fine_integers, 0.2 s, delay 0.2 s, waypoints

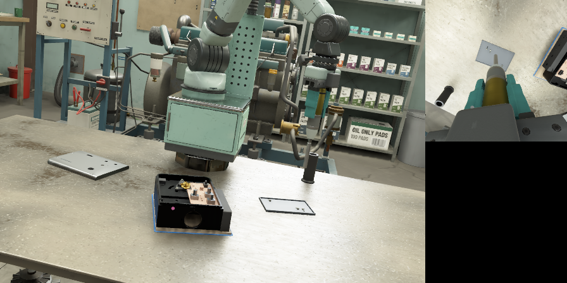R 296 344 298, 0 0 -100, 78 -62 0, 34. Camera 1536 284 501, -95 -16 -26, -20 97 14
29619,34362,29777,-28307,-13617,-32,3353

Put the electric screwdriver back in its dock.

24691,36236,29590,-27500,-15205,104,61
